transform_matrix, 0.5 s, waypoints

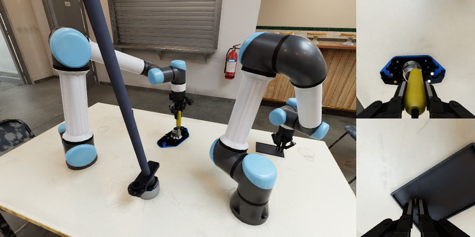R 489 -576 29, 0 0 -100, 56 83 0, 8. L 399 -1 186, 1 -1 -100, -94 35 -1, 29. Camera -506 -309 682, 83 28 -48, 33 -94 1
right matrix: -0.831 0.557 0.003 0.489 0.557 0.831 0.003 -0.576 0.000 0.004 -1.000 0.029; gripper: 0.008
left matrix: -0.346 -0.938 0.009 0.399 -0.938 0.345 -0.014 -0.001 0.010 -0.013 -1.000 0.186; gripper: 0.029

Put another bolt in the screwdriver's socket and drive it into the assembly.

right matrix: -0.831 0.557 0.003 0.488 0.557 0.831 0.003 -0.576 -0.001 0.004 -1.000 0.025; gripper: 0.009
left matrix: -0.347 -0.938 0.014 0.399 -0.938 0.347 -0.019 0.000 0.013 -0.019 -1.000 0.181; gripper: 0.020
